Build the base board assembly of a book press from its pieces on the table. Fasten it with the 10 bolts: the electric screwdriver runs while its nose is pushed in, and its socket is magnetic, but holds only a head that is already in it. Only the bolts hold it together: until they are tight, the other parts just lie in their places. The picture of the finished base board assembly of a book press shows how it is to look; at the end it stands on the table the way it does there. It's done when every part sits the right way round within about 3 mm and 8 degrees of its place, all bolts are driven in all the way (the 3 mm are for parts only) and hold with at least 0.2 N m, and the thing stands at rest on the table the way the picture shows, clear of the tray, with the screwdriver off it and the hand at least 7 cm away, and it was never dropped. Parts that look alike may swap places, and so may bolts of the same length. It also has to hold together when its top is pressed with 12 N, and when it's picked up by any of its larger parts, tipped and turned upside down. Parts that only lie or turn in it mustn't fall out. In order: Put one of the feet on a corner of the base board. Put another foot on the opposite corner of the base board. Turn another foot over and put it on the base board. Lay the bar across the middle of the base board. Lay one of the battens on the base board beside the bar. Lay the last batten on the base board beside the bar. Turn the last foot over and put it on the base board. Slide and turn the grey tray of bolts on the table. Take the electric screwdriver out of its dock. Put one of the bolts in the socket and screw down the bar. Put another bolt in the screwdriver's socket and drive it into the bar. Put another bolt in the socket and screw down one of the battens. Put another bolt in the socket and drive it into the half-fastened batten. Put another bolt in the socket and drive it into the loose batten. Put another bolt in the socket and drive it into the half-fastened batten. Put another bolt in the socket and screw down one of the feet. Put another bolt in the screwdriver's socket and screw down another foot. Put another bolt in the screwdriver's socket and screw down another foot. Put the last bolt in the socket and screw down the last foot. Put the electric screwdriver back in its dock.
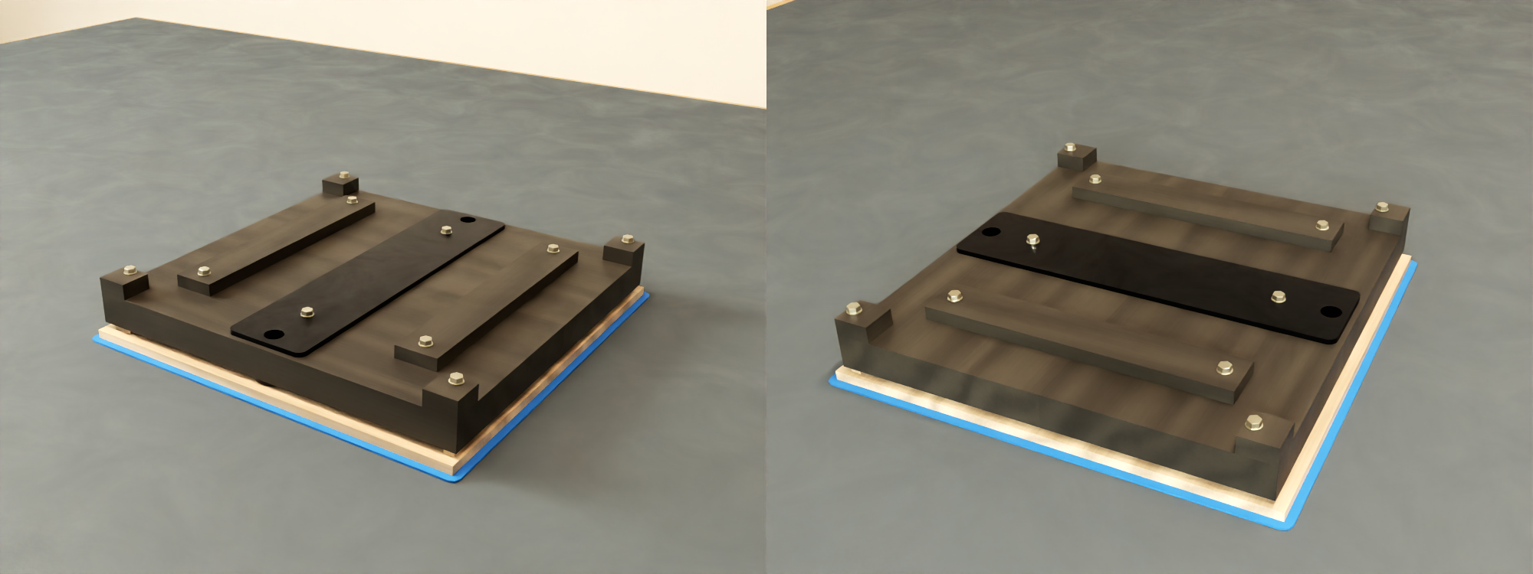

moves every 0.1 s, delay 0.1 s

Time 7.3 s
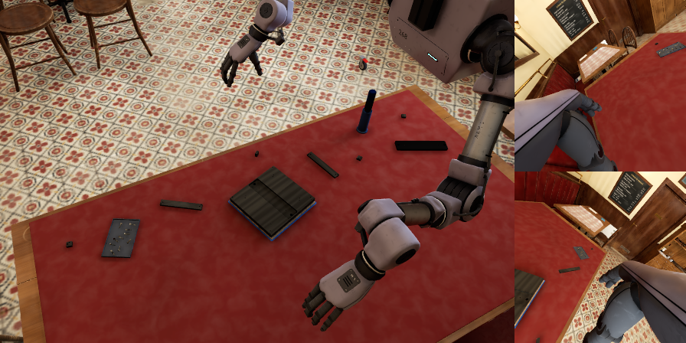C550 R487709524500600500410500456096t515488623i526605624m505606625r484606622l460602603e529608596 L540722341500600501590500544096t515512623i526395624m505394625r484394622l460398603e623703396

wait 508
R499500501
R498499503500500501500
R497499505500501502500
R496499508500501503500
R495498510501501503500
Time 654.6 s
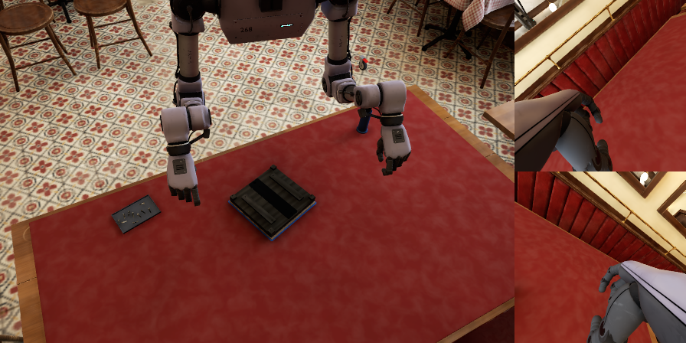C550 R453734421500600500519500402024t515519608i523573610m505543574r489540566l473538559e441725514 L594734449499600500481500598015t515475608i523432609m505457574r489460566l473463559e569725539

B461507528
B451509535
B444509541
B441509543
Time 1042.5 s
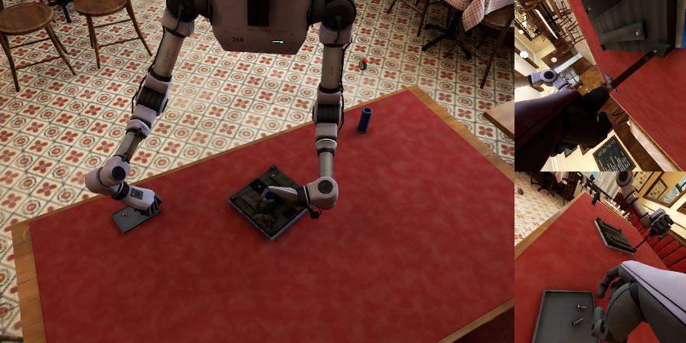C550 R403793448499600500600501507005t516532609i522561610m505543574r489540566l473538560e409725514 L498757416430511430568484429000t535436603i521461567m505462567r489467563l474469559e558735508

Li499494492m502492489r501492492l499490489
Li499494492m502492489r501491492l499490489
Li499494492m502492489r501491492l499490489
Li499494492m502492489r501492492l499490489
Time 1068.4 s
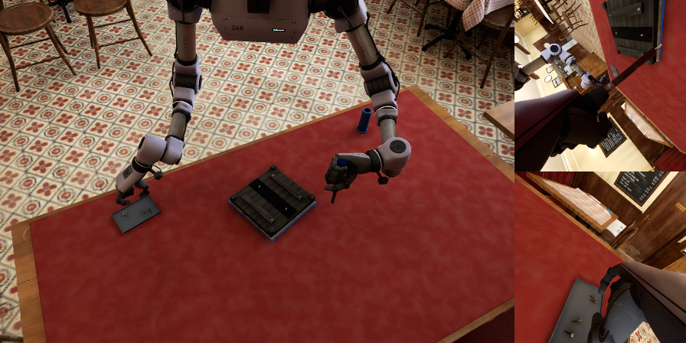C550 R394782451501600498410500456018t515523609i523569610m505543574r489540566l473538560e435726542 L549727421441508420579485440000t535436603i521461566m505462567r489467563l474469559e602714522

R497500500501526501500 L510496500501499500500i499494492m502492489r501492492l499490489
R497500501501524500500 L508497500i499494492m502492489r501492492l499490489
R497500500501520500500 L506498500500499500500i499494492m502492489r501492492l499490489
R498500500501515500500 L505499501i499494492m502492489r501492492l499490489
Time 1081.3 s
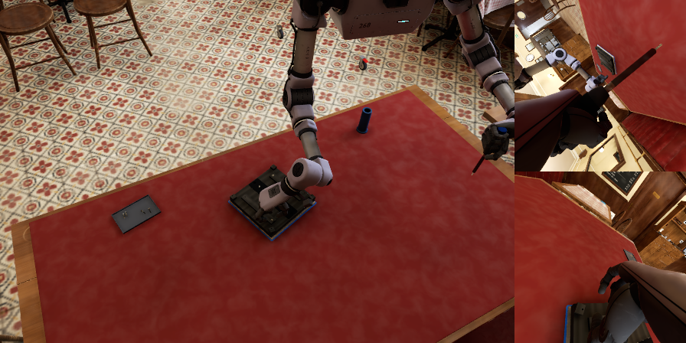C550 R510782432501600499402500481018t515523609i523570610m505543574r489540566l473538560e534726520 L676725449467508406593485467000t535436603i521461566m505462567r489467562l474469559e696711562

R501514496 Li499494492m502492489r501492492l499490489
R501520493500501500500 Li499494492m502492489r501492492l499490489
R501522493 Li499494493m502492489r501491493l499490489
R501519495 Li499494493m502492489r501491493l499490489
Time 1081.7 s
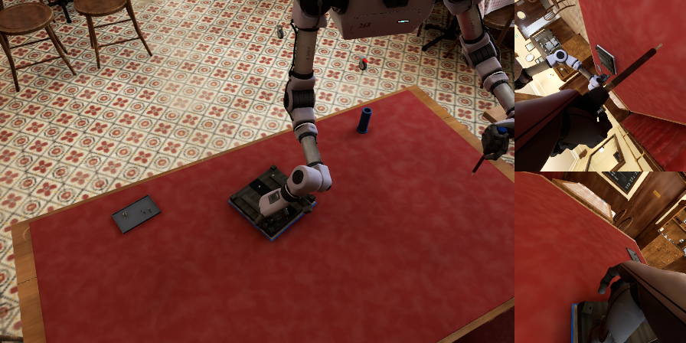C550 R510789430501600499402500482018t515523609i523570610m505543574r489540566l473538560e534726517 L676725449468508406593485467000t535436603i521461566m505462567r489467562l474469559e696711562

R501514498 Li499494493m502492489r501492493l499490489
R501510500 Li499494492m502492489r501492492l499490489
R500507500 Li499494492m502492489r501492492l499490489
R500506499 Li499494492m502492489r501492492l499490489
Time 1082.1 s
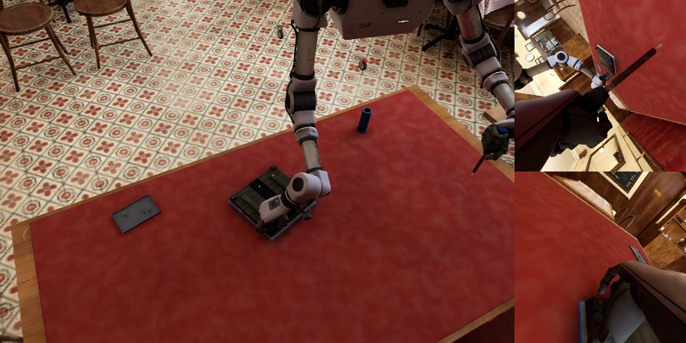C550 R511794430500600499402500482018t515523609i523570610m505543574r489540566l473538560e535725514 L676725449467508406593485467000t535436603i521461566m505462567r489467563l474469559e696711562

R500504499t500502500i500498500 Li499494492m502492489r501492492l499490489
Rt500505500i500495500 Li499494493m502492489r501492492l499490489
Li499494493m502492489r501492492l499490489
Ri500495500 Li499494493m502492489r501492492l499490489
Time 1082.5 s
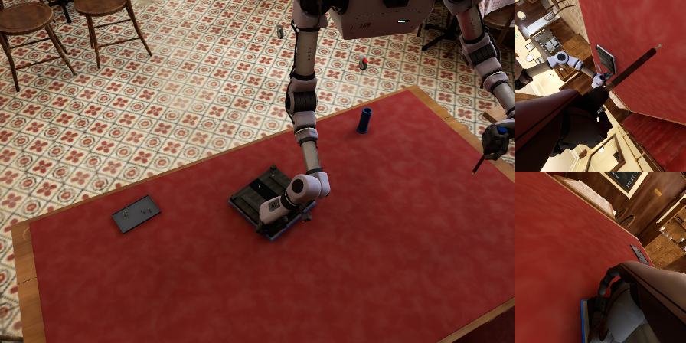C550 R511796429501600499402500482014t515526609i523566610m505543574r489540566l473538560e536725513 L676725449467508406593485467000t535436603i521461566m505462567r489467562l474469559e696711562

Ri500495500 Li499494492m502492489r501492493l499490489
Rt500501500i500495500 Li499494492m502492489r501491493l499490489
Rt500502500i500495500 Li499494492m502492489r501492493l499490489
Rt500504500i500495500 Li499494493m502492489r501492492l499490489
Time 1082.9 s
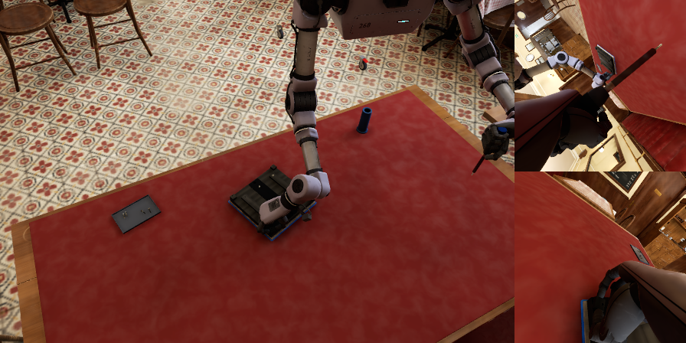C550 R511796429501600499402500482008t516528609i522560610m505543574r489540566l473538560e536725513 L676725449467508406593485467000t535436603i521461566m505462567r489467563l474469559e696711562

Rt500502500i500499500 Li499494493m502492489r501492492l499490489
Rt501504497i500496497m500500499r500500499l500500499 Li499494492m502492489r501492492l499490489
Rt501509495i499491494m500500497r500500497l500500497 Li499494492m502492489r501492492l499490489
R500501500t502513494i499488493 Li499494492m502492489r501492492l499490489
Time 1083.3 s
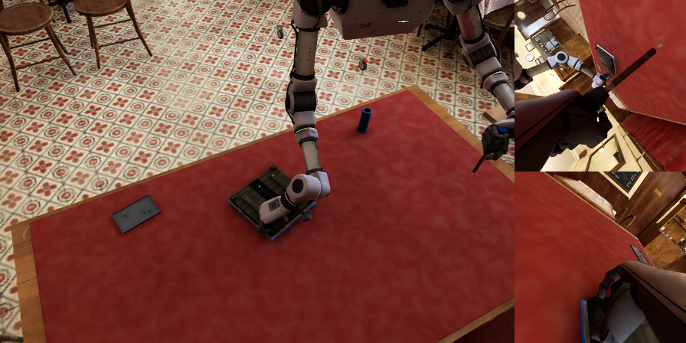C550 R511796429501600499402500482006t515530608i522558609m505543573r489540565l473538559e536725513 L676725449467508406593485467000t535436603i521461566m505462567r489467562l474469559e696711562

Rm500500497r500500497l500500497 Li499494493m502492489r501492492l499490489
Rt502513495i499488493m500500497r500500497 Li499494493m502492489r501492493l499490489
Rm500500497l500500498 Li499494493m502492489r501491493l499490489
Rm500500497r500500497l500500498 Li499494492m502492489r501491493l499490489
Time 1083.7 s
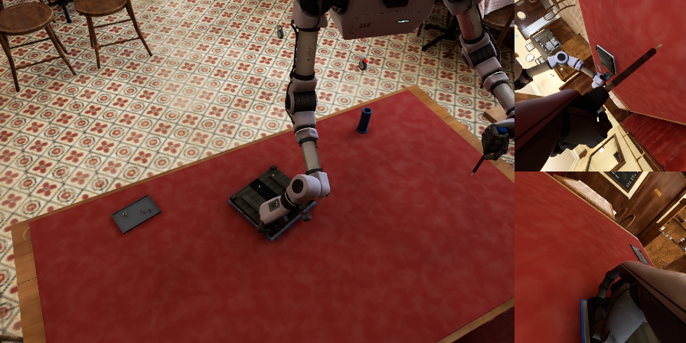C550 R510796429501600499402500482004t514531607i522557609m505543569r489540561l473538556e536725513 L676725449467508406593485467000t535436603i521461566m505462567r489467562l474469559e696711562

Rm500500497l500501498 Li499494492m502492489r501492492l499490488
Rm500500497r500501497l500501498 Li499494492m502492489r501492492l499490488
Rm500500497l500501498 Li499494493m502492489r501492492l499490489
R500497500m500501498 Li499494493m502492489r501492492l499490489
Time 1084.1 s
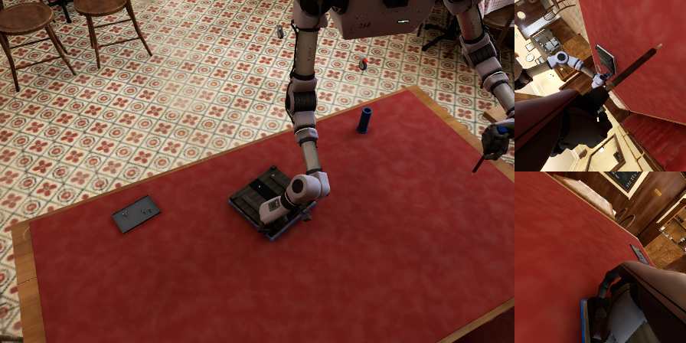C550 R510796429501600499402500482004t514532607i522557609m505544565r488541557l473539553e536725513 L676725449467508406593485467000t535436603i521461566m505462567r489467562l474469559e696711562

R500493500m500501498r500501499l500501499 Li499494493m502492489r501492492l499490489
R499492500500498500500m500501499l500501499 Li499494492m502492489r501492492l499490489
R499495500500495500500r500501499l500501499 Li499494492m502492489r501492493l499490489
R498497500500493501500r500501499 Li499494492m502492490r501491493l499490489
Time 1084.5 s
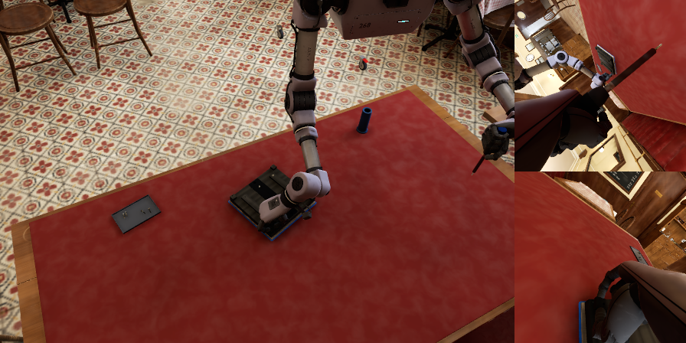C550 R510793429501600499402500480004t514532607i522557609m505545563r488542556l472540551e535725514 L676725449467508406593485467000t535436603i521461566m505462567r489467562l474469559e696711562

R497498500499492501500 Li499494493m502492490r501491493l499490489
R497498499499491500500 Li499494493m502492489r501492492l499490489
R497499499500491500500 Li499494492m502492489r501492492l499490489
R497499499500491501500 Li499494492m502492489r501492492l499490489
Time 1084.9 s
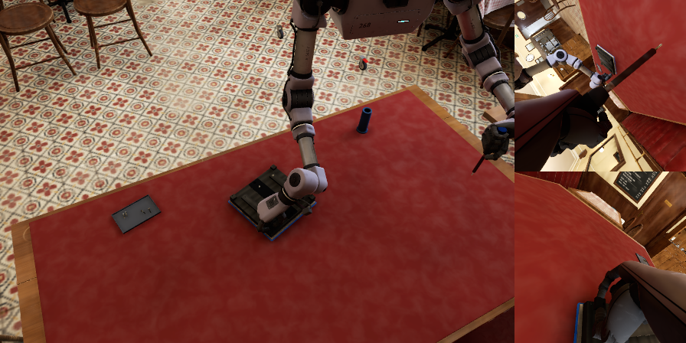C550 R509792429500600498405499468004t514532607i522557609m505545563r488543555l472540551e533726518 L676725449467508406593485467000t535436603i521461566m505462567r489467563l474469559e696711562

R498499500499492501500 Li499494492m502492489r501492492l499490489
R498499499499492500500 Li499494493m502492489r501492492l499490489
R497499499500491500500 Li499494493m502492489r501492492l499490489
R497498499500492501500 Li499494492m502492489r501492492l499490489
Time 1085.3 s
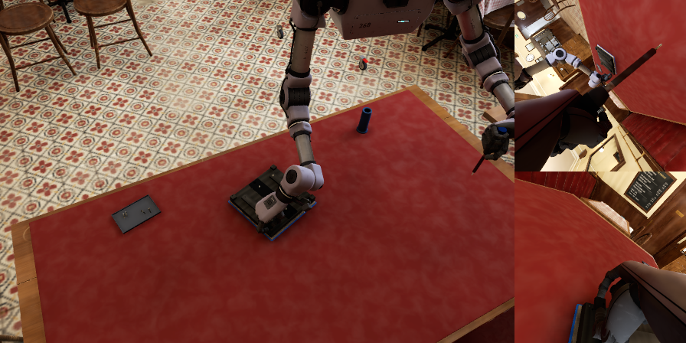C550 R508792429499600498410498456004t514532607i522557609m505545563r488543555l472540551e531726521 L676725449467508406593485467000t535436603i521461566m505462567r489467562l474469559e696711562

R498498499499493501500 Li499494492m502492489r501492492l499490489
R499499500499495500500 Li499494492m502492489r501492492l499490489
Li499494493m502492489r501492493l499490489
Li499494493m502492489r501492493l499490489
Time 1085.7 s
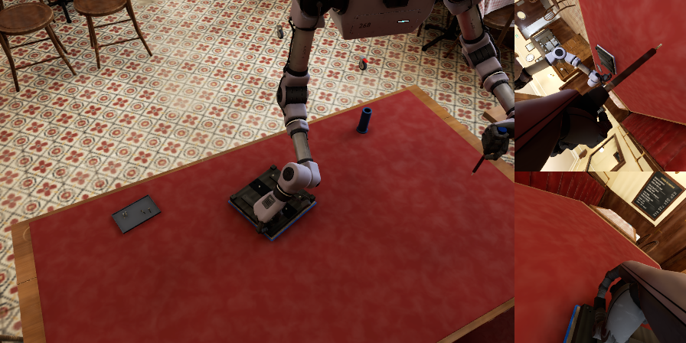C550 R507792429499600497415497448004t514532607i522557609m505545563r488543555l472540551e529726523 L676725449467508406593485467000t535436603i521461566m505462567r489467562l474469559e696711562

Li499494492m502492489r501492493l499490489
Li499494492m502492489r501492492l499490489
Li499494492m502492489r501492492l499490489
Li499494492m502492489r501492492l499490489
Li499494493m502492489r501492492l499490489
Li499494493m502492489r501492492l499490489
Li499494492m502492489r501492493l499490489
Li499494492m502492489r501492493l499490489
Li499494492m502492489r501492493l499490488
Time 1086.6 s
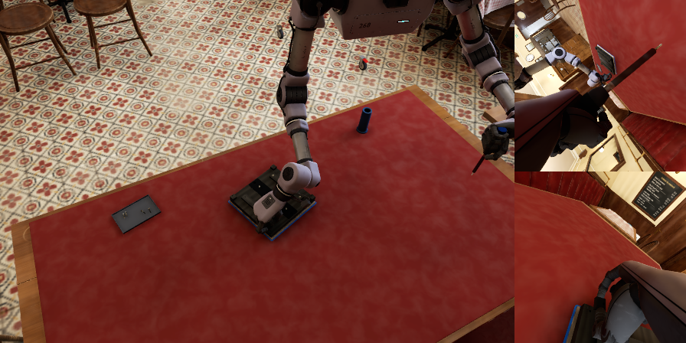C550 R507792429499600497415497448004t514532607i522557609m505545563r488543555l472540551e529726523 L676725449467508406593485467000t535436603i521461566m505462567r489467562l474469559e696711562

Li499494493m502492489r501492492l499490488
Li499494493m502492489r501492492l499490489
Li499494492m502492489r501492492l499490489
Li499494492m502492489r501492492l499490489
Li499494492m502492489r501492493l499490489
Li499494493m502492489r501491493l499490489
Li499494493m502492489r501491493l499490489
Li499494492m502492489r501492492l499490489
Li499494492m502492489r501492492l499490489
Li499494492m502492489r501492492l499490488
Li499494492m502492489r501492492l499490488
Li499494493m502492489r501492492l499490489
Li499494493m502492489r501492492l499490489
Li499494493m502492489r501492492l499490489
Li499494492m502492489r501492492l499490489
Li499494492m502492488r501492493l499490489
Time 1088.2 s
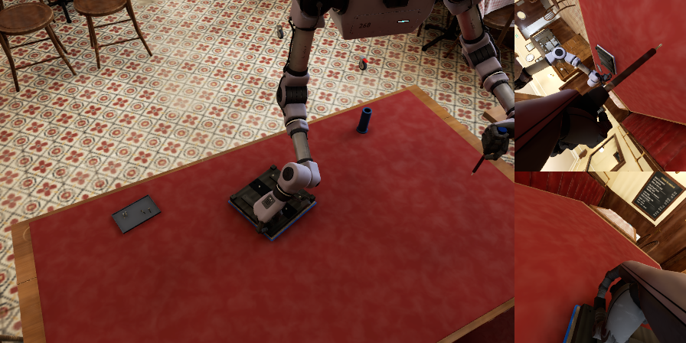C550 R507792429499600497415497448004t514532607i522557609m505545563r488543555l472540551e529726523 L676725449467508406593485467000t535436603i521461566m505462567r489467562l474469559e696711562

Li499494492m502492488r501491493l499490489
Li499494493m502492489r501491493l499490489
Li499494493m502492489r501492492l499490489
Li499494493m502492489r501492492l499490489
Li499494492m502492489r501492492l499490489
Li499494492m502492489r501492492l499490489
Li499494492m502492489r501492492l499490489
Li499494493m502492489r501492492l499490489
Li499494493m502492489r501491493l499490489
Li499494493m502492489r501491493l499490489
Li499494492m502492489r501492493l499490489
Li499494492m502492489r501492492l499490489
Li499494492m502492489r501492492l499490489
Li499494493m502492489r501492492l499490489
Li499494493m502492489r501492492l499490489
Li499494493m502492489r501492492l499490489
Li499494493m502492489r501492492l499490489
Li499494492m502492489r501492493l499490489
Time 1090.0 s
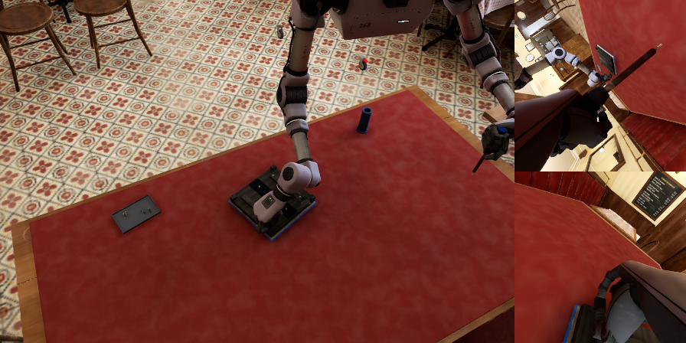C550 R507792429499600497415497448004t514532607i522557609m505545563r488543555l472540551e529726523 L676725449467508406593485467000t535436603i521461566m505462567r489467562l474469559e696711562

Li499494492m502492489r501491493l499490489
Li499494493m502492489r501491493l499490489
Li499494493m502492489r501492492l499490489
Li499494493m502492489r501492492l499490489
Li499494492m502492489r501492492l499490489
Li499494492m502492489r501492492l499490489
Li499494492m502492489r501492492l499490489
Li499494493m502492489r501492492l499490489
Li499494493m502492489r501492493l499490489
Li499494493m502492489r501491493l499490489
Li499494493m502492489r501491493l499490489
Li499494492m502492489r501492492l499490489
Li499494492m502492489r501492492l499490489
Li499494492m502492489r501492492l499490489
Li499494493m502492489r501492492l499490489
Li499494493m502492489r501492492l499490489
